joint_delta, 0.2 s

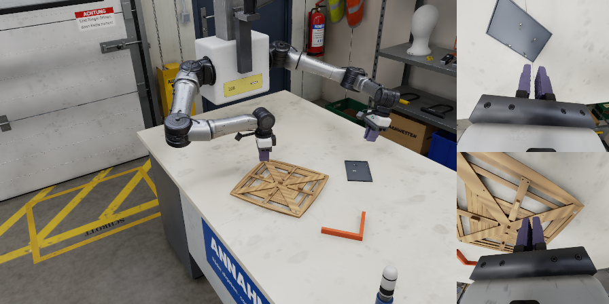R joints 75 38 -88 118 -104 89 17, 430 -122 92, 0 0 -100, -90 44 0, 5. L joints 67 41 -60 76 86 -95 -75, 605 283 131, -8 -27 -96, -96 28 0, 12. Torso joints 262. Base. Camera 1524 -851 896, -77 40 -51, 49 87 -6

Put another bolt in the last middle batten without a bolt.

R482567493547482486482495 L503501496503492498500500 B500500500
